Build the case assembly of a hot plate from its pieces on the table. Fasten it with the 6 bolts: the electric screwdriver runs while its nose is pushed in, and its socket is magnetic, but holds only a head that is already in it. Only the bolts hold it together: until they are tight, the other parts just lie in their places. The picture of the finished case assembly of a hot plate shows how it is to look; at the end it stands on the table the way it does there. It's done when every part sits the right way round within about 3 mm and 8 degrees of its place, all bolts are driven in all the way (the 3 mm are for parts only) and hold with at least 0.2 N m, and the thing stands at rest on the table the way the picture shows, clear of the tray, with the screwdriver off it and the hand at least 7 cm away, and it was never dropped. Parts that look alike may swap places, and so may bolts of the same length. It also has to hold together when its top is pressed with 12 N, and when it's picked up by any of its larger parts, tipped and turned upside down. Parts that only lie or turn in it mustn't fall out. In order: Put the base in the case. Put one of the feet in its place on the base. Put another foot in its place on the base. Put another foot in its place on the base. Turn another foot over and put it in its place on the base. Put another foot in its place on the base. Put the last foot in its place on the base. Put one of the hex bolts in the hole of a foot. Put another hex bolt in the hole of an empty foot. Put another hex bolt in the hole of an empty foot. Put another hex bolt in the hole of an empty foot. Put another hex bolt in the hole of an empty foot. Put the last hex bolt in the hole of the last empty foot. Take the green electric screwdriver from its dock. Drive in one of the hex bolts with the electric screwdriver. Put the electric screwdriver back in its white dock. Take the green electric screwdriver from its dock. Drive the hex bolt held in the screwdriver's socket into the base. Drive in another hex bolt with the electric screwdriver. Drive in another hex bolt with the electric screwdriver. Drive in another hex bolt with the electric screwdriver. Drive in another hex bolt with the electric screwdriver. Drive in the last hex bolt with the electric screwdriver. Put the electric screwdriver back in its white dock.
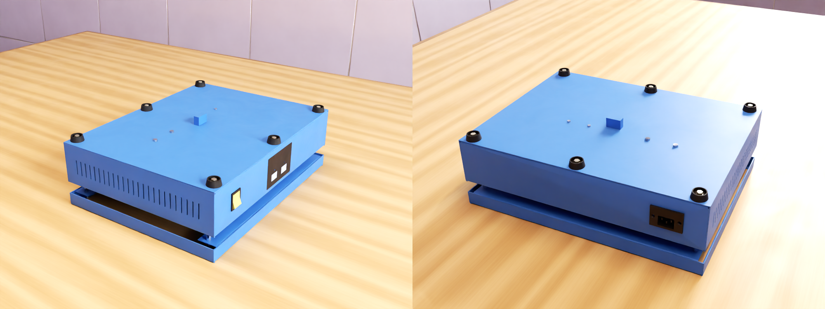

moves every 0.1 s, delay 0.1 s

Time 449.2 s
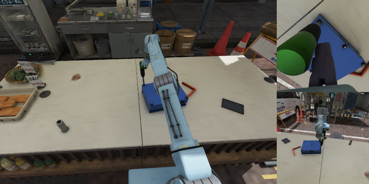C545 R518640445484598507535499594000e536602362

hold
hold
hold
hold
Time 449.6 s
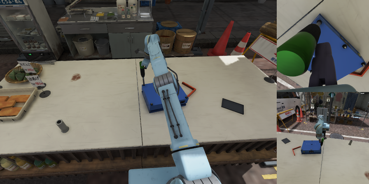C545 R518640445484598507535499594000e536602362

hold
hold
hold
hold
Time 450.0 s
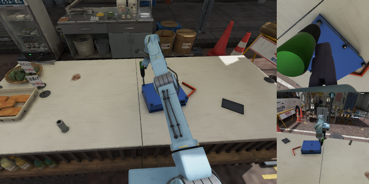C545 R518640445484598507535499594000e536602362

hold
hold
hold
hold
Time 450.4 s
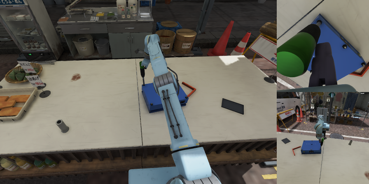C545 R517640445484598507535499594000e536602362

hold
hold
hold
hold
